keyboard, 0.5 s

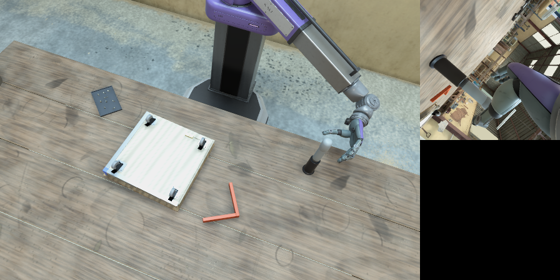R 503 954 588, -94 6 -33, 33 14 -93, 93, tips 15 -10 122, 21 103 119, 4 105 123, -13 105 119, -28 101 98. Base. Camera 1107, 5 85 53, 100 -5 0

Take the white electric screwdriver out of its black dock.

> a65 s22 j1
